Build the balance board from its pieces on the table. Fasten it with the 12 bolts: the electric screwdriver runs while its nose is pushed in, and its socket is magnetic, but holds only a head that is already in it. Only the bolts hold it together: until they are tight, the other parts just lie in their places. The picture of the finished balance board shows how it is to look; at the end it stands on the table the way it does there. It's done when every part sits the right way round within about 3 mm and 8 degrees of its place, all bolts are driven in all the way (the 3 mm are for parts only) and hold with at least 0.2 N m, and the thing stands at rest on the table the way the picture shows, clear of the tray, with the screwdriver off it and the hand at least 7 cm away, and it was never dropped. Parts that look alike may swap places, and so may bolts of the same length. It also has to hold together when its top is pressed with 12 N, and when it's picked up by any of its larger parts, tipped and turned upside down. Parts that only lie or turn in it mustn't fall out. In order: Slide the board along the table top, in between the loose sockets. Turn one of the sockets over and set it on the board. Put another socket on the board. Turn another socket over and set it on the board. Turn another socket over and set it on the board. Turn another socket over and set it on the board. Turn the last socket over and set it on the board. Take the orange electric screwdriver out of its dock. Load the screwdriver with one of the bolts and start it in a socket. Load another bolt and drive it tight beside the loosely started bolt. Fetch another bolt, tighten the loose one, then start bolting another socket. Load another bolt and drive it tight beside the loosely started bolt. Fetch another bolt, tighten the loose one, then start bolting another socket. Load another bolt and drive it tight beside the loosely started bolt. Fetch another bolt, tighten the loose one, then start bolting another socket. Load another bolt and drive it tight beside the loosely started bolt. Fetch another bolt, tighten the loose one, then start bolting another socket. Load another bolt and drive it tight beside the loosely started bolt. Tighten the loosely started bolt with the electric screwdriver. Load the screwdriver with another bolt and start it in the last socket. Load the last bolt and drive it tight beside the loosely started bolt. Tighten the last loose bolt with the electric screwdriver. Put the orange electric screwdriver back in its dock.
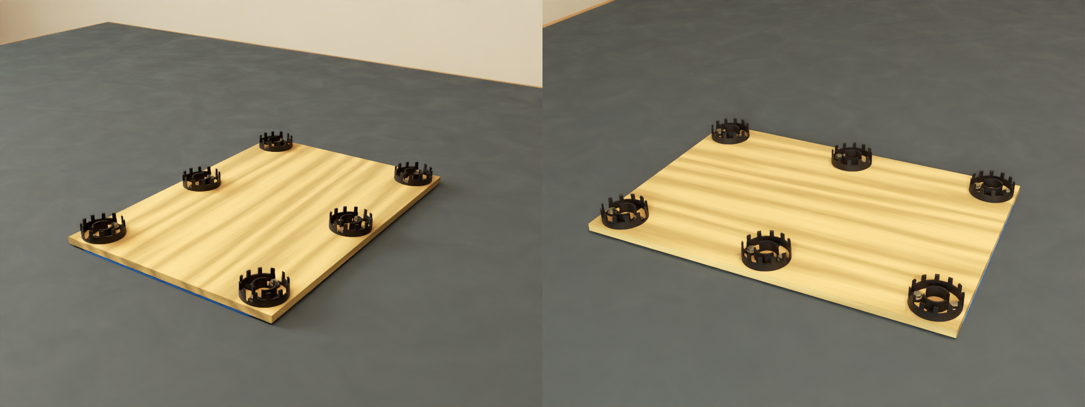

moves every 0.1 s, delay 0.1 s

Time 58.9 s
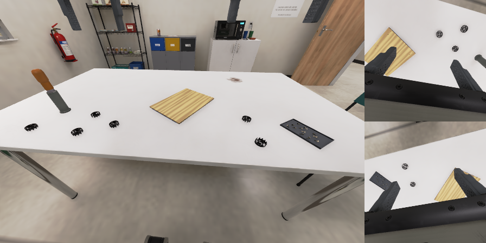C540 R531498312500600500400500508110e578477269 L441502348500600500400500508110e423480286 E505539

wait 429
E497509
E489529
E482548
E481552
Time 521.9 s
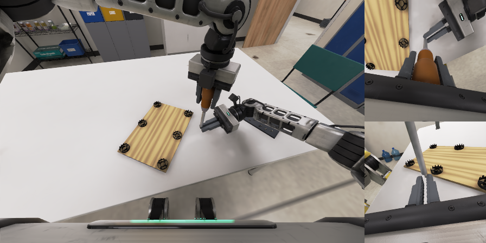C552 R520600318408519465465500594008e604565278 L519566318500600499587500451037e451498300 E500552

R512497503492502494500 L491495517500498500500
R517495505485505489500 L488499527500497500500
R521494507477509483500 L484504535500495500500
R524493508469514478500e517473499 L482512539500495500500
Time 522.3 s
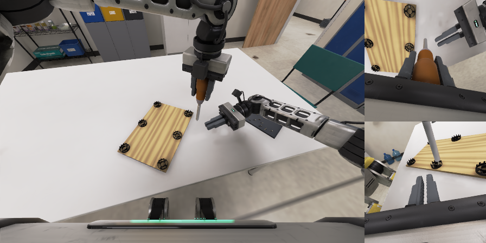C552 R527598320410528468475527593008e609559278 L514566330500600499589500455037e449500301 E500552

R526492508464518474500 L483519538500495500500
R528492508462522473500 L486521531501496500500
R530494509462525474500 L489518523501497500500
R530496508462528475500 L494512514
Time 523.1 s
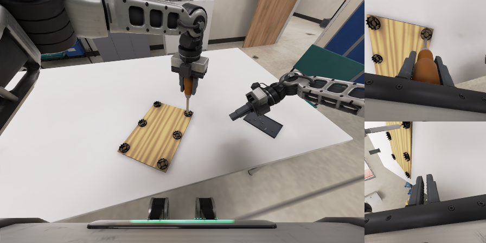C552 R552594328425564483563577507008e619539274 L506576345500600500592500462037e449509304 E500552

R533502510470539481500
R533502510472541483500
R532502510474543484500
R532504510476545486500
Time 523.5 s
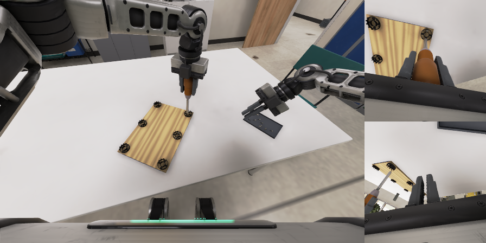C552 R568596333440580496559540430008e623531270 L506577345500600500592500462037e449509304 E500552

R532506511478547488500
R532509510481548489500
R529511510483547491500
R524513509487542494500
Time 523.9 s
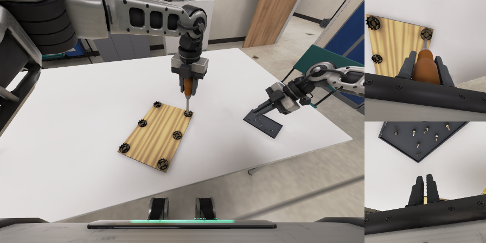C552 R582599338456589509498509400008e624528267 L506577345500600500592500462037e449509304 E500552

R518514508491535495500e500496500 L500499500499500500500
R510515505494524497500
R503516504497514498500
R499514502499507499500
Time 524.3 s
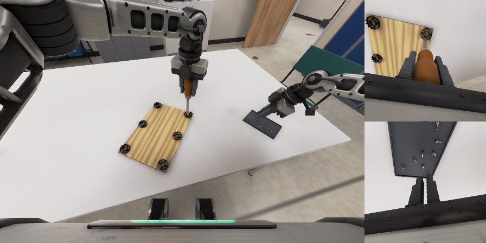C552 R587606340465592515462500407008e624529267 L506578345500600499592499462037e449510304 E500552

R498508501
R498504500
hold
hold
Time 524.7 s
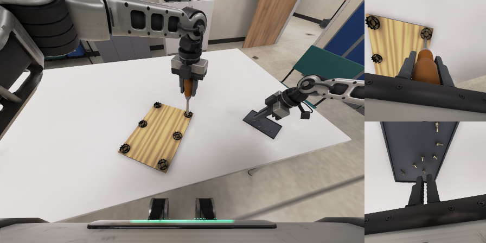C552 R586609341466593516459500409008e623530268 L506578345500600499592499462037e449510304 E500552

hold
hold
hold
hold
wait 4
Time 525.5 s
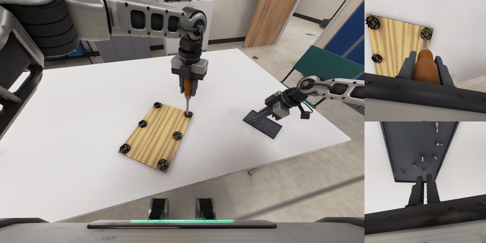C552 R586609341466593516459500409008e623530268 L506578345500600499592499462037e449510304 E500552

hold
hold
hold
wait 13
R499502501 L500500500
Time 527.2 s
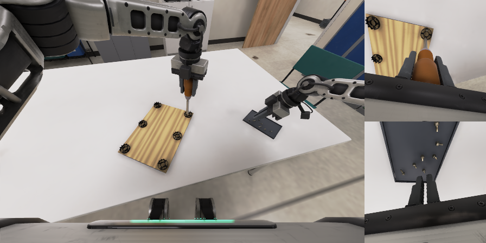C552 R586609341466593516459500409008e623530268 L506578345500600499592499462037e449510304 E500552

R499504501 L500502499
R498506501499499500500 L500504499
R497507502 L500504500
R496507502 L501504500
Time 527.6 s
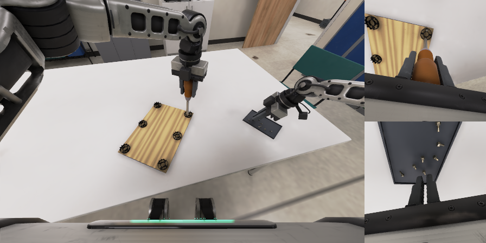C552 R585612342466593515460499409008e622531270 L506580345500600499592499462037e449511304 E500552

R497506501 L501503499
R499505500 L500502499
hold
L500500500
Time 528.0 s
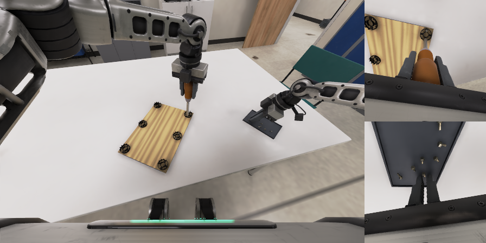C552 R584614342466593515460500409008e622532271 L507581345500600499592499462037e449512304 E500552

hold
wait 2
L500500500
hold
hold
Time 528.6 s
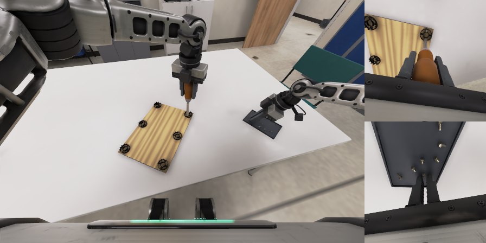C552 R584614342466593515460500409008e622532271 L507582345500600499592499462037e449512304 E500552

hold
L500500500
hold
L500500500
hold
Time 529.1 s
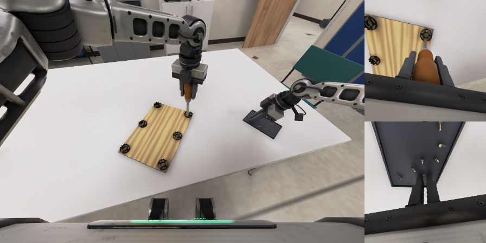C552 R584614342466593515460500409008e622532271 L507582345500600499592499462037e449512304 E500552

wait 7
R500500500500500500503
R500500500500500500503 L499500500
hold
R500500500500500500496 L499500500
L499500500
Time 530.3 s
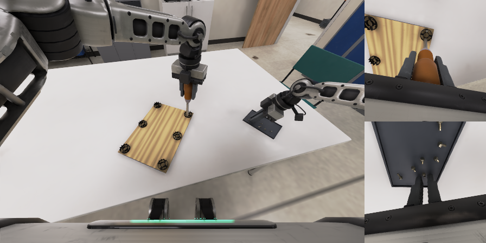C552 R584614342466593515460500409011e622532271 L506582345500600499592499462037e449512304 E500552

hold
L500500499
L501500499
R500500500500500500495
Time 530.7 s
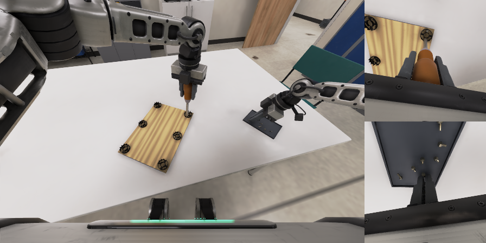C552 R584614342466593515460500409003e622532271 L506583345500600499592499462037e449512304 E500552

L500500500
L500500501
L499500501
L499500500
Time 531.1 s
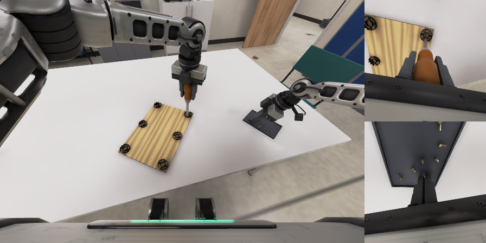C552 R584614342466593515460500409002e622532271 L506583345500600499592499462037e449513304 E500552

L499500499
L499500498
L500500499
L501500500
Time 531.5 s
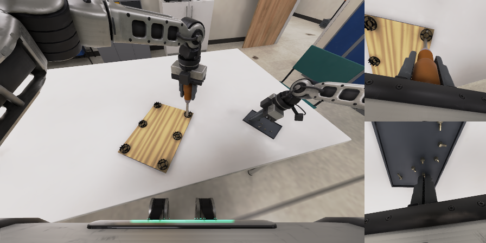C552 R584614342466593515460500409002e622532271 L506583345501600500592499462037e448512304 E500552

L501501500
hold
hold
hold
L499501500
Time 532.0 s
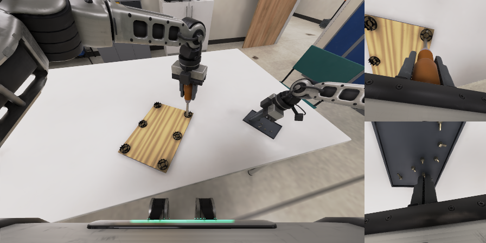C552 R584614342466593515460500409002e622532271 L506583345500600499592500462037e449512305 E500552

hold
hold
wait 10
R500497500 L500502500
R500494499500499500500 L500503500
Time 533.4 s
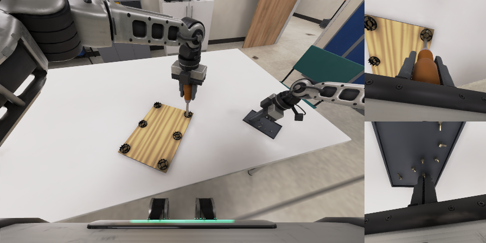C552 R584614342466593515460500409002e622532271 L506583345500600499592499462037e449512305 E500552

R498490499501496500500 L500505500
R495487498502490500500 L500505500
R489485496505482500500 L500505500
R484484495507474500500 L500505500
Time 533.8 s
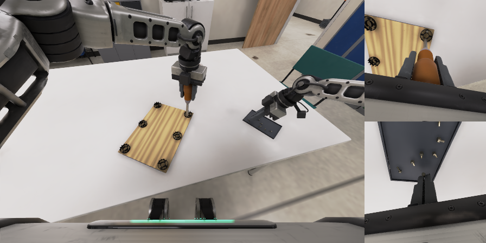C552 R583609341464592513470502405002e623530270 L506583345500600499592499462037e449513305 E500552

R479486493510465501500 L500505500
R475487492512459502500
R474489491514457503500
R474490491515456505500 L500505500
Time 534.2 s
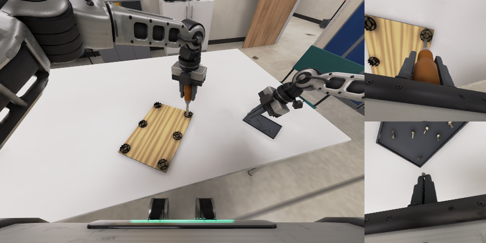C552 R573603338457590506524518405002e622531271 L506584345500600499592499462037e449513305 E500552

R474491491517456506500e497501505
R474492491518457506500
R473494490519459507500 L500505500
R472496490520459509500
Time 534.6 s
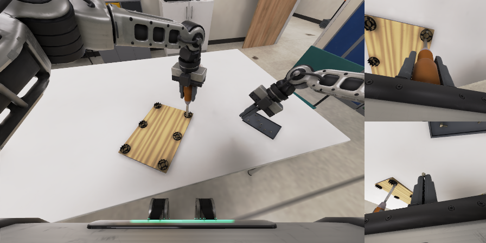C552 R563600335449586499568540439002e620533272 L506585347500600499592499460037e449514308 E500552

R472497490521459510500
R473497491522460510500
R472497491523462512500
R472498491524462513500
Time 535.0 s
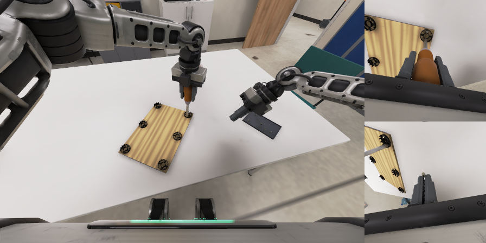C552 R551599330440580491580560504002e618537275 L506586347500600499592499460037e449514308 E500552

R472499491526463514500
R472500492527464515500e493510507 L499505500
R473502491527465515500
R474505492528467516500
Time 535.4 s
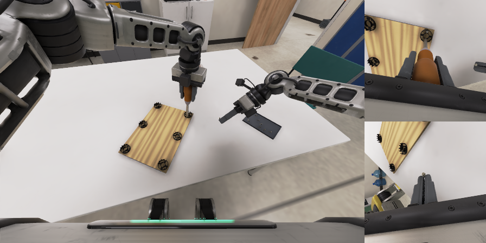C552 R537598325431570483540557572002e614543278 L506586347500600499592499460037e448514308 E500552

R473507492528468517500
R475508492528470517500
R478507493526474516500
R483506494522479514500
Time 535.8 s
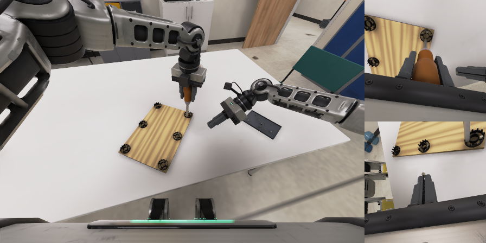C552 R526601322425562476494529596002e611550280 L506586347500600499592499460037e448515308 E500552

R488504496515485510500
R492503498510491506500
R496501499505496503500
hold
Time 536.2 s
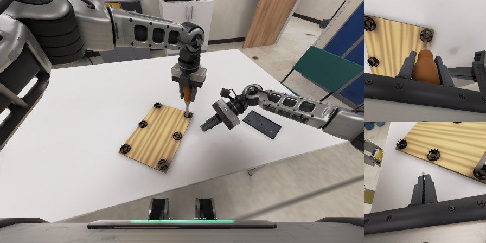C552 R521603320422556473468501595002e608555281 L506586347500600499592499460037e448515308 E500552

hold
hold
hold
L500501500
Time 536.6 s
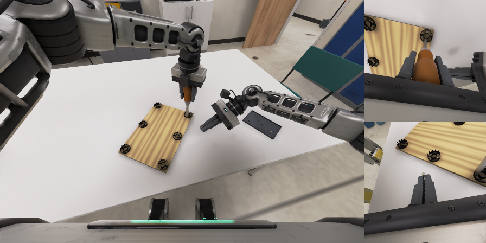C552 R520603320422556473467500594002e608555281 L506586347500600499592499460037e448515308 E500552

L500487501
L500475501
L500473500
L500480500
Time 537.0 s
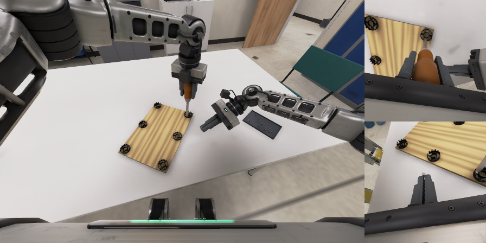C552 R520603320422556473467500594002e608555280 L506579347500600499592499460037e448511306 E500552

L501490500
hold
L500499500
hold
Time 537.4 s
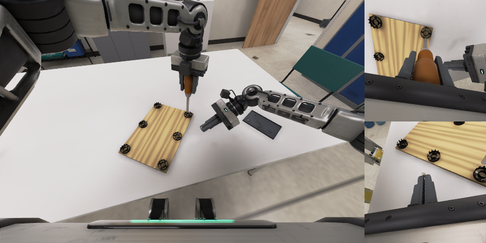C552 R520603320422556473467500594002e608555281 L506576347500600499592499460037e448510306 E500552

hold
L500499500
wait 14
L501499501
L502499504
L503502506
L504508509
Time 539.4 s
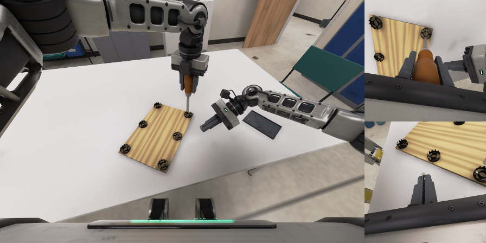C552 R520603320422556473467500594002e608555281 L507576348500600499592499460037e449510306 E500552

L504512510
L503513509
L503510506501500500500
L502505504
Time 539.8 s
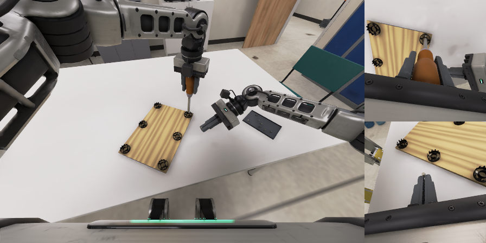C552 R520603320422556473467500594002e608555281 L508580352500600499592499460037e453514307 E500552

L501502501
hold
L499501500
hold
